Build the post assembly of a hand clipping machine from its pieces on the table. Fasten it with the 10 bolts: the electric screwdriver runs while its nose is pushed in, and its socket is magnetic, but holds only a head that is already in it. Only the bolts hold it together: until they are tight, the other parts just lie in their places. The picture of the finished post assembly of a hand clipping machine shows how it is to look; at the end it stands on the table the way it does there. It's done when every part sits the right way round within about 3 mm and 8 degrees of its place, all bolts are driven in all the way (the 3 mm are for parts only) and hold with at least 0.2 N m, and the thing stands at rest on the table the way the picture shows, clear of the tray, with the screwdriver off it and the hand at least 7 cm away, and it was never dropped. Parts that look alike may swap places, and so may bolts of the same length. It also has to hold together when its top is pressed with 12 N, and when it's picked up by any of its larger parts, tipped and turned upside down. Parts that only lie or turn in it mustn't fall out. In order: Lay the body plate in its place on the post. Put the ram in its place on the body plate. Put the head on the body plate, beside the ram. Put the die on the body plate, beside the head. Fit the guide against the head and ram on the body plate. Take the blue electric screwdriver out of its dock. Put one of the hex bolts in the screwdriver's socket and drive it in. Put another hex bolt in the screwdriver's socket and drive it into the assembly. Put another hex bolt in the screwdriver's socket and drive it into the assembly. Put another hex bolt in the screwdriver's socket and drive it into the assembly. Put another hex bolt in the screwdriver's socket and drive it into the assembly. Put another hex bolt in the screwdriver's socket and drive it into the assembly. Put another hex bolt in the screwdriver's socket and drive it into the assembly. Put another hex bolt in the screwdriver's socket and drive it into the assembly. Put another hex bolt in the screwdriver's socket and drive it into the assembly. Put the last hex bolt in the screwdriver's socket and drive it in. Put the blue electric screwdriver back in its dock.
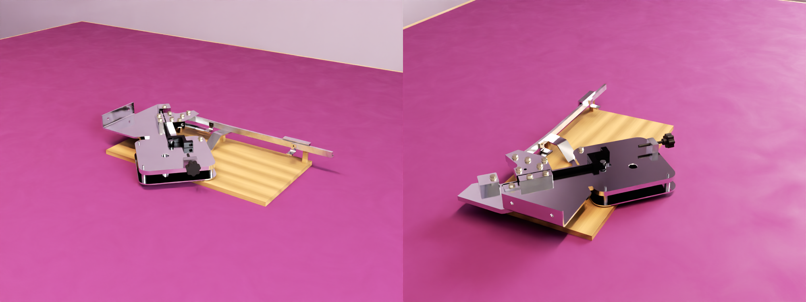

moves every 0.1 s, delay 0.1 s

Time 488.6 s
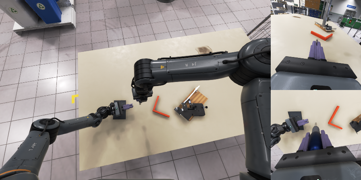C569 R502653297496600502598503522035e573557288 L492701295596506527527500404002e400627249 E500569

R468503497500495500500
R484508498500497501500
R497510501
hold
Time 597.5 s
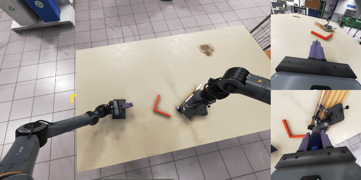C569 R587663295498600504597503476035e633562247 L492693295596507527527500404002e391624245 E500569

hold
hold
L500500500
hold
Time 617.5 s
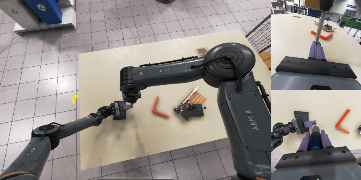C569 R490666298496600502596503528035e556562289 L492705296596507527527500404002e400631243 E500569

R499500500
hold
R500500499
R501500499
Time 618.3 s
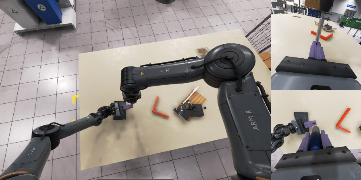C569 R491666298496600502598504521035e557563289 L492705296596506526527500404002e401631243 E500569

R498501501500529499500
R497500500501532499500
R498500499501532500500
R499501498501531501500e503508500
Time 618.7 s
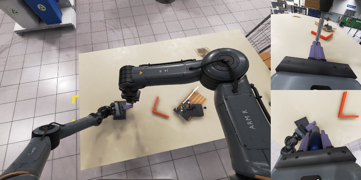C569 R491666299498600503597502477035e557567289 L492705296596506526527499404002e401631243 E500569

R501501498500532501500
R502501499500530500500
R502501501499527500500
R501501502499523500500
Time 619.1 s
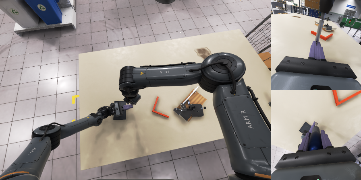C569 R492667298499600505577504436035e558571289 L492706295596506526526499404001e401631243 E500569

R500501503500519500500e498501500
R498502502500512500500e495495500
R497502501500505500500e493493501 Le498501500
R497502499501494500500
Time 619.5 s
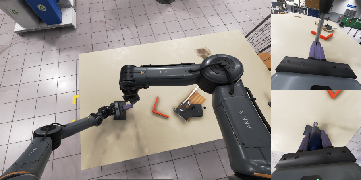C569 R493668299500600503559503419035e558572289 L492707296596507527527499404002e402632243 E500569

R498501497501480501500
R499500497501469501500e498490500
R502502498500462501500 Le501500500
R503502500499459501500
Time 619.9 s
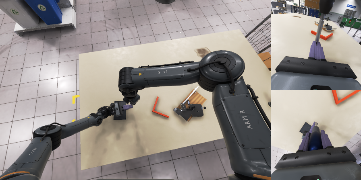C569 R492668298500600505582503443035e556569289 L492707295596507526526499404001e402633243 E500569

R502502500499459501500
R500501501500462500500
R499503502500465500500
R499502501500470500500
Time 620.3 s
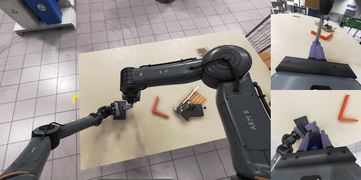C569 R491667298497600503600503498035e556564289 L492705296596507526527500404002e401631243 E500569

R499501500500477500500
R499501499501486500500
R500501500501494500500
R501501500
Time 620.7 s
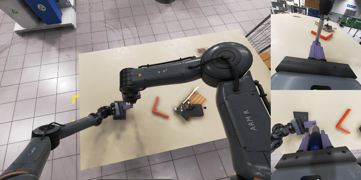C569 R490667298497600502596503527035e554561289 L492705296596507527527499404002e401631243 E500569

R501500501
hold
R500500500500500500500
hold
R500501500
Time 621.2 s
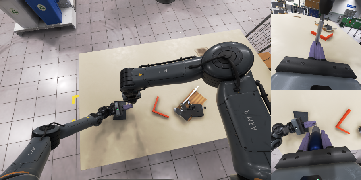C569 R490667298496600502596503527035e555561289 L492705296596507526527500404002e401631243 E500569

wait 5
L500499500500500500515
hold
hold
hold
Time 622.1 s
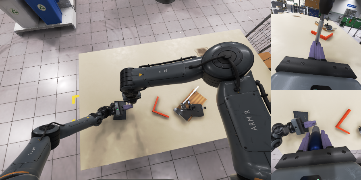C569 R490667298496600502596503527035e555561289 L492705296596507527527500404002e400631244 E500569

hold
hold
hold
hold
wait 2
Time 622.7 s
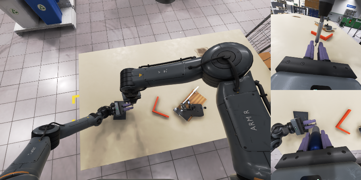C569 R490668298496600502596503527035e555561289 L492705296596507526527500404017e400631243 E500569

hold
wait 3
R499495500
R499491500
R499487499
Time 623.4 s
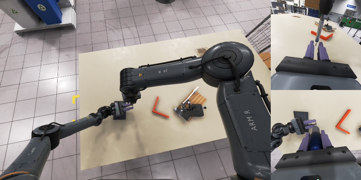C569 R490666298496600502596503527035e555561289 L492705295596507526527499404017e400631243 E500569

R500485498
R502487497
R502491496
hold
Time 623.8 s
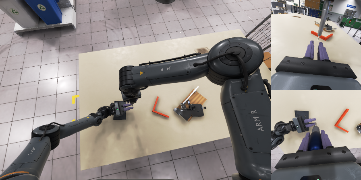C569 R491661297496600502596503527035e556558289 L492705296596507526527500404017e400631243 E500569

hold
hold
hold
hold
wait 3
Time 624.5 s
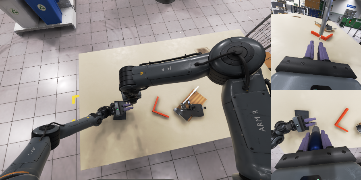C569 R491661296496600502596503527035e556557289 L492705295596507526527500404017e400631243 E500569

hold
hold
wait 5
R501498500
R506498500500501500500 L497498499
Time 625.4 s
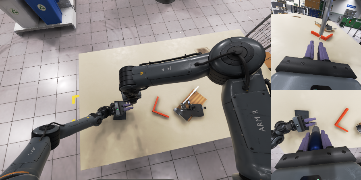C569 R491661296496600502596503527035e556557289 L492705295596507526527500404017e400631243 E500569

R513499500500502500500 L494494498
R524500501500503500500 L489489498498500500500
R535499502500505500500e531494498 L484484498495500502503
R542500502500506500500 L485489499486499506500
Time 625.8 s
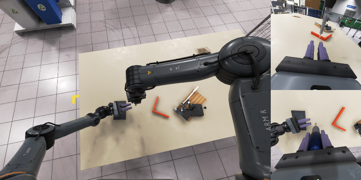C569 R499661297496600502597503524035e562557289 L488702295596508526527497404017e396629243 E500569

R544501503500507500500 L490498500475499510500
R545501502500507500500 L495504501470498512500
R546501502500507499500 L496507502470496513497
R547502502500507499500e539496487 L496508502470493514500
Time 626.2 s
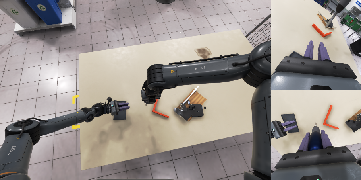C569 R518662298496600503599503513035e580556286 L484701295592531522533467411020e386618247 E500569

R547502502499507500500 L496507501470492514500
R548501501500507500500 L495506502472490515500
R549501500500507500500 L494506503473488516500
R548501497500507500500 L494507502474487517500
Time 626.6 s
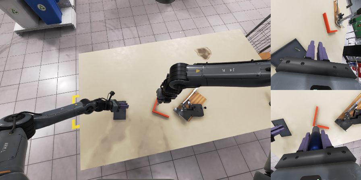C569 R539662298497600503600503503035e598554280 L483704297580559515554443438014e384612253 E500569

R548500497500507499500e543511471 L494507502475486517500
R547500498500506499500 L495506501476484518500e516493519
R547501497500507500500 L495506500478482519497
R546501498500507500500e533508467 L495505502480481520507
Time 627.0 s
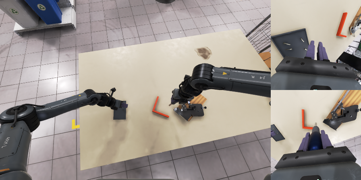C569 R561663297497600503600503493035e616558268 L480707298559581504579444476014e389609260 E500569

R548502497500507500500 L494506501481481520500
R549501499500507500500 L494505501483480521500e531498520
R548501502500507500500e522505469 L494504502485479522500
R543506502500506499500 L495504502487479521500
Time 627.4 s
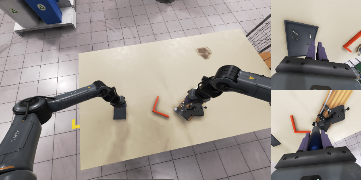C569 R582664297497600503598503482035e629560253 L477710299531595494594470515011e399608268 E500569

R535512500500505499500 L494504501489481520500
R520513500500503500500 L495503501493485515503
R507512501 L498501501496490510500
R499508501 L499501501498495506496
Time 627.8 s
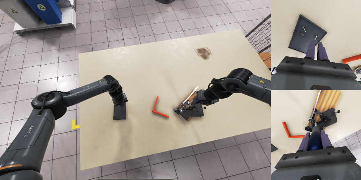C569 R595669297498600503597503476035e634564245 L474712300509599486591498542014e413608273 E500569

L500501500499499502500
L500500500
L500500500500500500505
hold
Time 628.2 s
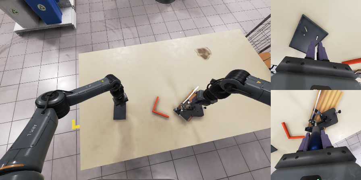C569 R594671297498600503597503476035e633564246 L474712300506599485590501544009e416608274 E500569

L501500500
hold
hold
hold
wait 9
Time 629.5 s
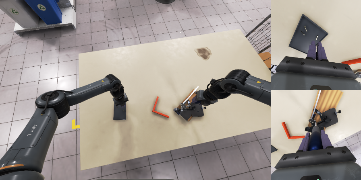C569 R594671297498600503597503476035e633564246 L474712300506599485590501544009e416608274 E500569

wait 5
R500500501
R500500502
hold
R500500501
hold
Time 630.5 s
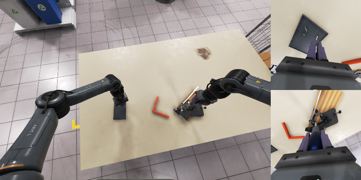C569 R594671298498600503597503476035e633564246 L474712300506599485590501544009e416608274 E500569

R501501500
R501501500
R501502500
R500502501
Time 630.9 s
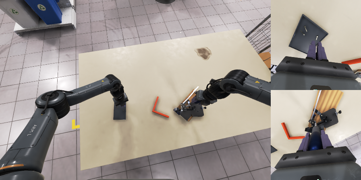C569 R594672298498600503597503476035e633565246 L474712300506599485590501544009e416608274 E500569

R500501501
hold
hold
hold
